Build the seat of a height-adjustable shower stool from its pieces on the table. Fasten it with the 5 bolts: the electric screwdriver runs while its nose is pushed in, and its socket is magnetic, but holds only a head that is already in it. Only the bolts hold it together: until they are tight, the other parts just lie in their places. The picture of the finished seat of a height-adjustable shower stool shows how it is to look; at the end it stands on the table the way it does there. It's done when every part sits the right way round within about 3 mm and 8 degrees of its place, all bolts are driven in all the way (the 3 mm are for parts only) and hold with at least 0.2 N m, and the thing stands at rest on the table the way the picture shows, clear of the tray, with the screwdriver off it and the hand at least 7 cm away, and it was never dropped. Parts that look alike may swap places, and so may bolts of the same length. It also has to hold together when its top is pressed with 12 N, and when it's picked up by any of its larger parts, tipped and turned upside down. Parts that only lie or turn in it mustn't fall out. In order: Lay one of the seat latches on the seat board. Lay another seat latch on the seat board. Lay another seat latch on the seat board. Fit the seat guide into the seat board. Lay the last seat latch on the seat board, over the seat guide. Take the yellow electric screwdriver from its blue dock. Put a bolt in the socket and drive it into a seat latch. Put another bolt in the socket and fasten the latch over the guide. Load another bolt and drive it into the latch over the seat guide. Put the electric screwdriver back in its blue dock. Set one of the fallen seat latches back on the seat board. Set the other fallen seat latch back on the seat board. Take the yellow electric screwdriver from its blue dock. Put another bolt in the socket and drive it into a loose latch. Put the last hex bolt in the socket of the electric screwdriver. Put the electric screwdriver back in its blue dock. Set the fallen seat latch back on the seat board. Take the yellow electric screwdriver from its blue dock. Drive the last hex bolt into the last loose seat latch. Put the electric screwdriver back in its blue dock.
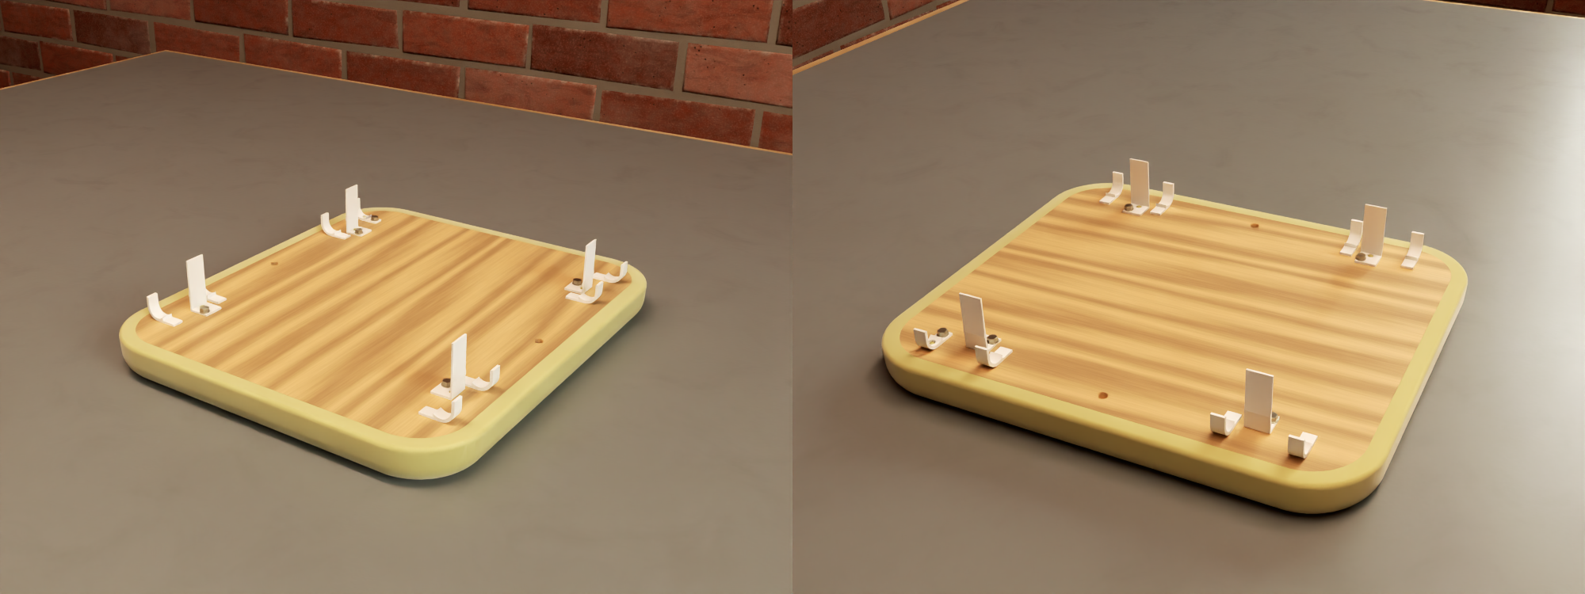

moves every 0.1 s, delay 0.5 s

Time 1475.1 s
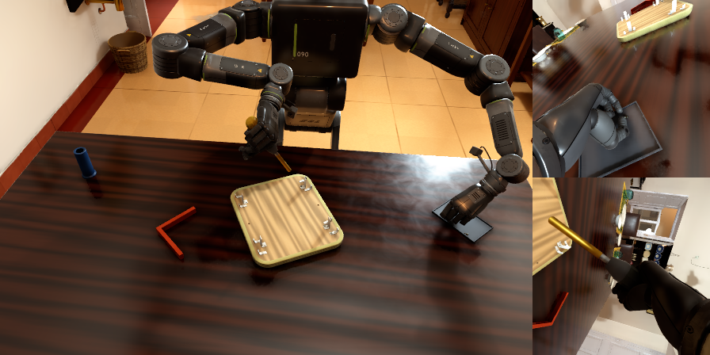C542 R485668456424550459544494411000t516552619i525551626m505539619r490538573l478536570e434627511 L637732459482597518582506556001t518465606i518442608m507456574r490460566l479461560e665654529

hold
hold
hold
L499500501
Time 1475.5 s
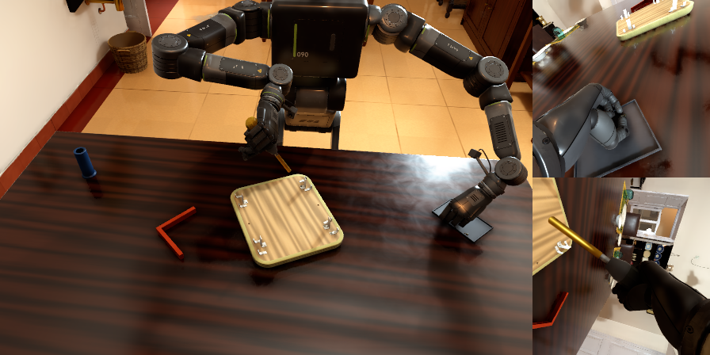C542 R485669456424550459544494411000t516552619i525551626m505539619r490538573l478536570e434627511 L637734459481597517582506556001t518465606i518442607m507456574r490460566l479461560e664655529

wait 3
L499500501
Li499499501
hold
Li499498501
hold
Le498511504
Lt500499500i500500501
L499501501t500495500i501504500
L499502501i501504500
Li501505500
Lt500498500i500504501
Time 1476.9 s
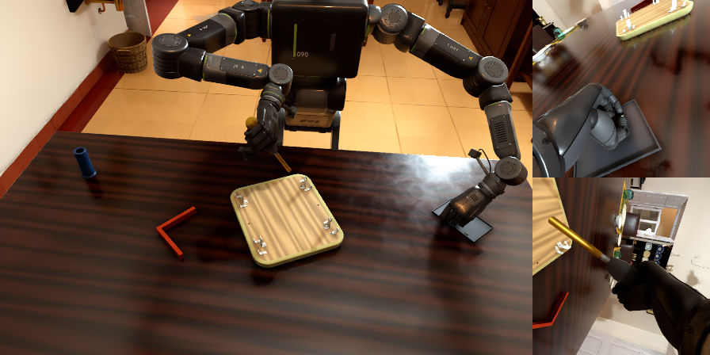C542 R485669456424550459544494411000t516552619i525551626m505539619r490538573l478536570e434627511 L637734459481597517582506556001t518465606i518441608m507456574r490460566l479461560e664655529

Lt500498500
Lt500501500i499500500
Lt500498498i500502498m500500498r500500498l500500498
Lm500500497r500500497
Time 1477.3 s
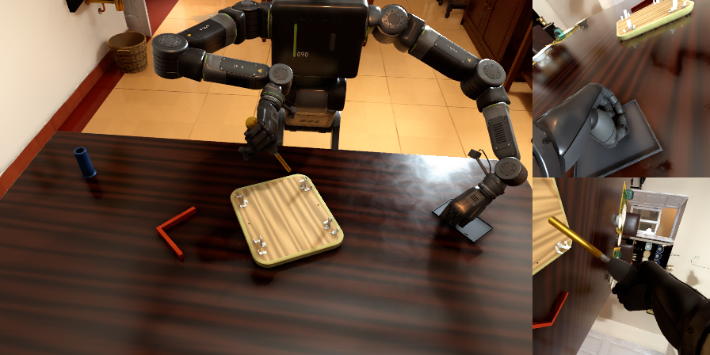C542 R485669456424550459544494411000t516552619i525551626m505539619r490538573l478536570e434627511 L637734458481597517582506556000t518461606i519445607m507456574r490460566l479461560e663658530

Li500503499m500500497r500500497l500500497
Lm500500497r500500497
Lm500500497r500500497l500500498
Lt500497499m500500497r500500497l500499498
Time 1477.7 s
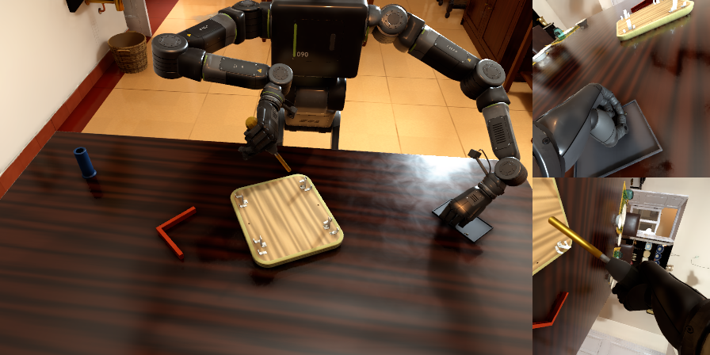C542 R485669456424550459544494411000t516552619i525551626m505539619r490538573l478536570e434627511 L637734458481597517582506556000t518461607i519447608m507456574r490460566l479461560e663658530

L501500502t500496498m500500497r500499498l501499498
L501496502m500500497r500499498l500499498
L501492502i501503498m500500497r500499498l500499498
L499489501i501504498
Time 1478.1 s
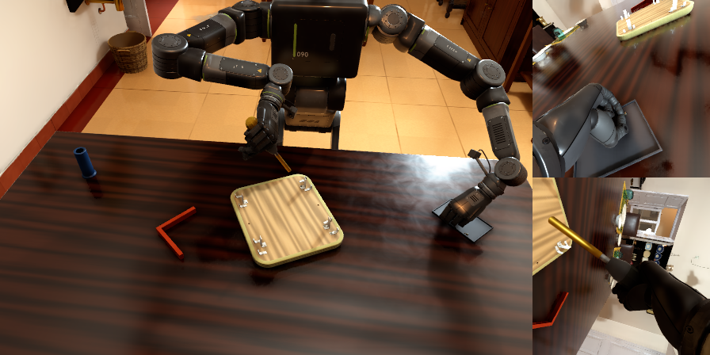C542 R485669456424550459544494411000t516552619i525551626m505539619r490538573l478536570e434627511 L637735458481597517582506556000t518461606i519448607m507456571r490460563l479461557e663658530

L499490501r500499498
hold
L499497501
hold
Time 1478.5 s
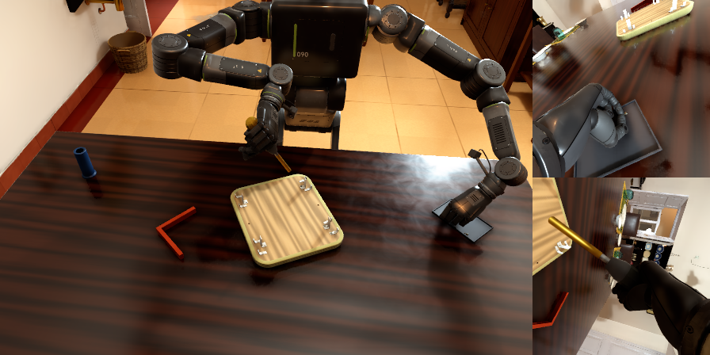C542 R485669456424550459544494411000t516552619i525551626m505539619r490538573l478536570e434627511 L637734459481597517582506556000t517461606i519447608m507456567r490459560l479459554e664658530

hold
hold
hold
hold
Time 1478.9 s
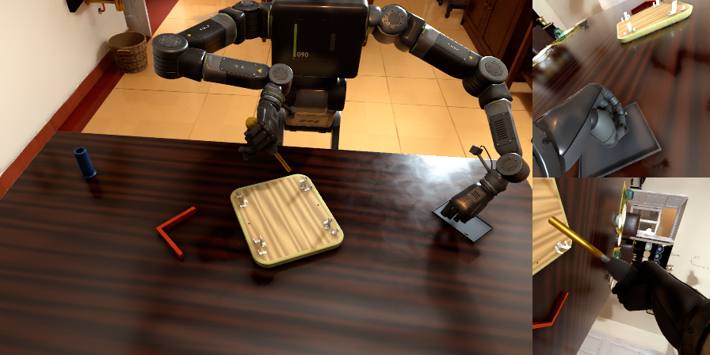C542 R485669456424550459544494411000t516552619i525551626m505539619r490538573l478536570e434627511 L637731459481597517582506556000t517461606i519448608m507456565r490458557l478459553e665656531

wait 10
Lt501496499
hold
hold
Lt501496498i501504497
Lt500496498i500504498
hold
hold
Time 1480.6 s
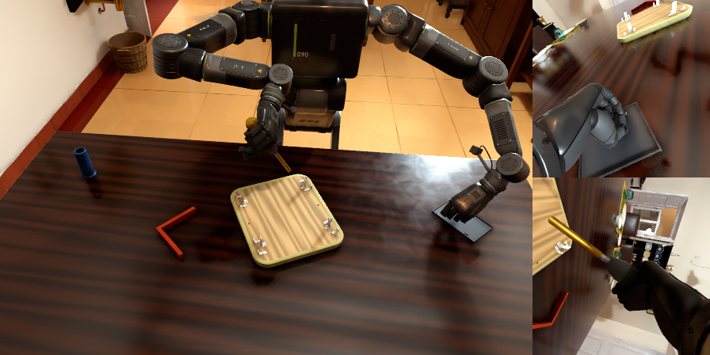C542 R485669456424550459544494411000t516552619i525551626m505539619r490538573l478536570e434627511 L637731459481597518582506556000t518461606i519448608m507456565r490458557l478459553e665656531

hold
hold
hold
hold
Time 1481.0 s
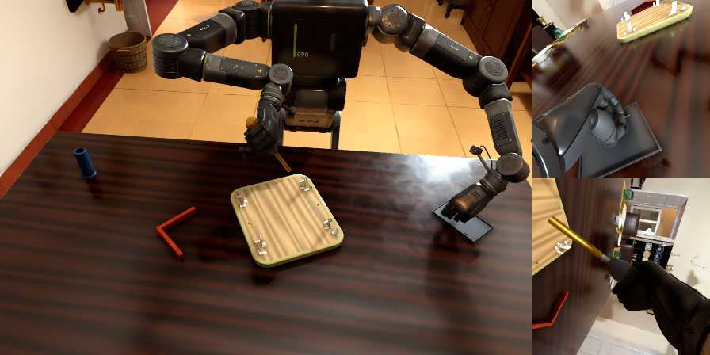C542 R485669456424550459544494411000t516552619i525551626m505539619r490538573l478536570e434627511 L637731459481597518582506556000t518459606i519449607m507456565r490458557l478459553e665656531

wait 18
L499498501
L492490501502498501500
L483479501503497502500
L474468500505496502500
L467462500506495503500
L465462501507494503500
L463462501507493504500
L462463501507493505500
L461466501507493505500
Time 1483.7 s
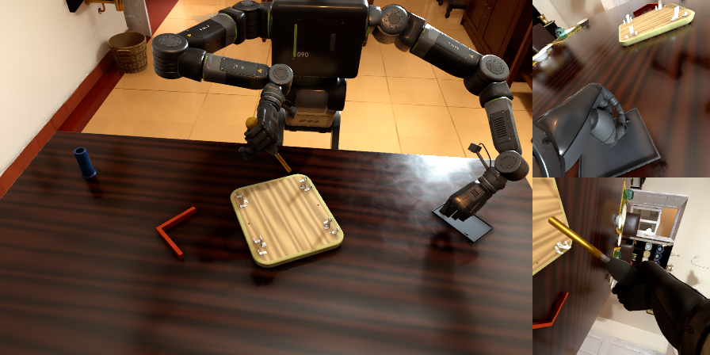C542 R485669456424550459544494411000t516552619i525551626m505539619r490538573l478536570e434627511 L634728459480596519581505558000t517459606i519449607m507456565r490458557l478459553e666655532

L460469501508492505500
L459472501508492506500e498495492
Re500496500 L455478502508491507500
L453486503508490507500
